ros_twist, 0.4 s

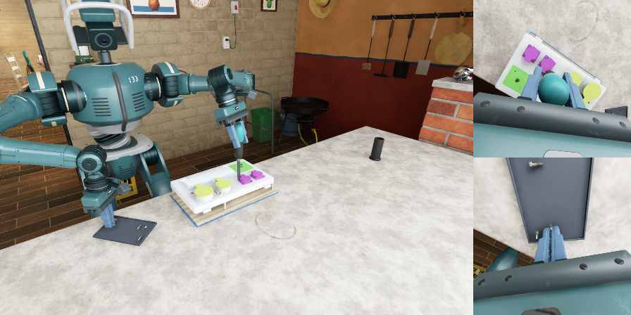R 420 -155 15, 0 0 -100, 76 -65 0, 2. L 509 259 200, 32 13 -94, 36 -93 0, 34. Base. Camera 1163 -209 530, -74 51 -43, 57 82 -1

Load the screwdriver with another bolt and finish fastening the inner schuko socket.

right_twist: {linear: {x: 0.000, y: 0.000, z: 0.000}, angular: {x: 0.00, y: 0.00, z: 0.00}}
right_gripper: {position: 0.000}
left_twist: {linear: {x: 0.002, y: -0.001, z: 0.014}, angular: {x: 0.00, y: 0.00, z: 0.00}}
left_gripper: {position: 0.000}
cmd_vel: {linear: {x: 0.000, y: 0.000}, angular: {z: 0.000}}
